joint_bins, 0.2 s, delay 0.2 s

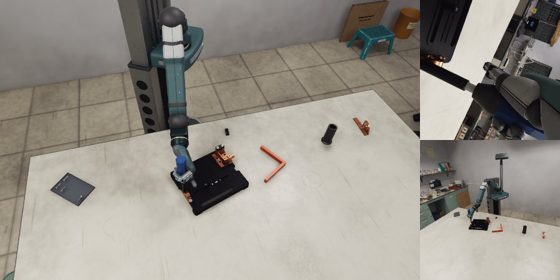R joints 68 53 91 -35 -75, 309 -705 143, -28 -87 -40, 95 -30 0, 0, tips 66 96 79, 21 32 80, 5 27 67. Torso joints 606. Base. Camera 589 -1201 1047, -18 62 -76, 96 29 0

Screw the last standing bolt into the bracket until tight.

128 129 128 128 128 0 128 128 128 128 128 128 128 128 128 128 128 128 128
